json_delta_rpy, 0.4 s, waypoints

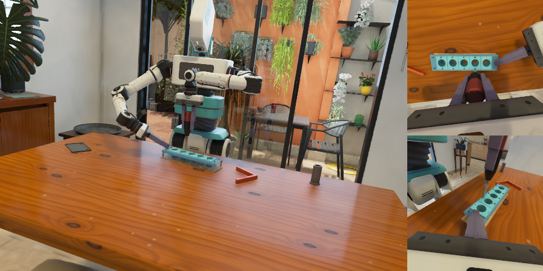R 359 -39 61, -37 79 -48, 91 42 0, 0. L 341 61 176, -2 1 -100, 2 -100 -1, 34. Base. Camera 1725 634 500, -92 -32 -23, -35 93 10

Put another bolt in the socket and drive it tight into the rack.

{"right": {"position": {"x": -0.9, "y": -1.8, "z": -5.8}, "rotation": {"roll": -0.8, "pitch": -0.2, "yaw": 0.0}, "grip": 0.02}, "left": {"position": {"x": -1.7, "y": -0.7, "z": 0.1}, "rotation": {"roll": -0.1, "pitch": -0.1, "yaw": 0.0}, "grip": 0.00}, "base": {"forward": -0.1, "left": 0.0, "turn_left": 0.0}}
